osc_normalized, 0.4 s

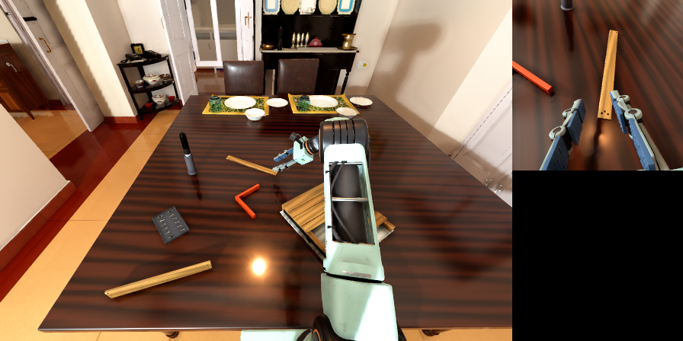R 743 25 91, 32 62 -71, 94 -14 30, 45. Base. Camera 4 134 689, 75 -1 -66, -1 -100 0

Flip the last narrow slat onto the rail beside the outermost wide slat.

[0.077, -0.085, -0.001, 0.302, 0.317, -0.389, 0.35, 0.000, 0.000, 0.000]
